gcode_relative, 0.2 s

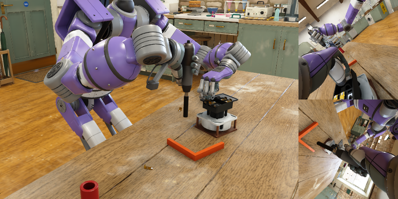R 563 -223 1034, 67 66 -36, -73 67 -14, 0, tips 64 97 78, 21 36 80, 6 31 70, -11 30 66. L 481 -24 871, -3 -35 -94, 24 91 -34, 0, tips 18 -41 105, 19 -53 107, 6 -45 63, -10 -43 56. Base. Camera 883 -948 1254, -53 77 -36, 82 57 0

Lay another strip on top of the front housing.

T2 G91 G1 X-0.2 Y-0.2 Z-0.9 A2.4 B1.9 C-1.1 S0.0
